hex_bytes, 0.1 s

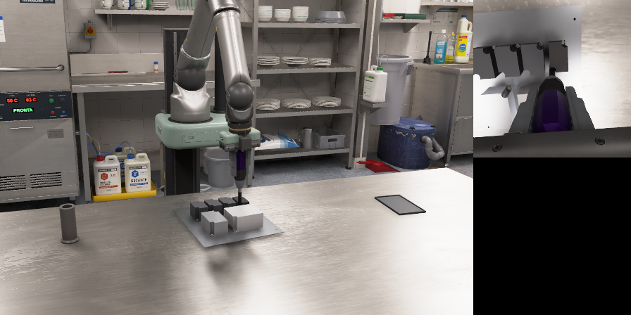R 17 447 1354, 2 100 5, 90 -4 42, 31. Base. Camera 595, 0 29 96, 100 -2 0

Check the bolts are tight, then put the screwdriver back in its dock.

80580580D7F581B926FFF800800800
